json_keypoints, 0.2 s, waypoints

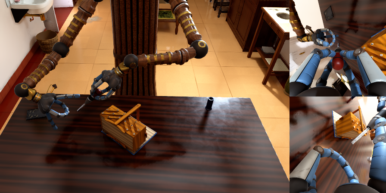R 679 -391 923, 5 80 -59, 97 9 21, 0, tips 0 -7 163, 138 0 164, 0 7 163, -138 0 164. L 655 -211 1063, 19 -73 -66, -62 43 -66, 28, tips 0 23 177, 22 -1 177, 0 -24 178, -24 0 178. Base. Camera 1720 48 1982, -75 2 -66, 1 100 2
{"right": {"points": [673.1, -487.2, 994.5, 669.4, -391.6, 921.4, 688.9, -389.8, 925.5], "thumb": [0.0, -6.8, 162.6], "index": [137.9, 0.0, 164.2], "middle": [0.0, 7.2, 162.7], "ring": [-137.5, 0.0, 164.1]}, "left": {"points": [632.5, -123.1, 1141.4, 640.3, -200.5, 1047.0, 670.0, -221.0, 1078.2], "thumb": [0.0, 23.0, 177.5], "index": [22.4, -0.6, 177.3], "middle": [0.3, -24.3, 178.2], "ring": [-24.3, -0.3, 177.9]}, "base": [0.0, 0.0, 0.000]}

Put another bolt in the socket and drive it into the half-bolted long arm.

{"right": {"points": [682.5, -455.4, 984.5, 679.6, -355.4, 917.5, 699.2, -354.2, 921.3], "thumb": [0.0, -4.0, 160.3], "index": [137.9, 0.0, 164.1], "middle": [0.0, 2.5, 159.4], "ring": [-137.6, 0.0, 163.9]}, "left": {"points": [632.1, -125.7, 1142.2, 644.4, -206.6, 1052.8, 665.1, -220.9, 1074.8], "thumb": [3.0, -4.0, 159.5], "index": [-16.4, -0.4, 150.3], "middle": [-0.3, 18.6, 146.2], "ring": [13.8, -2.3, 150.9]}}
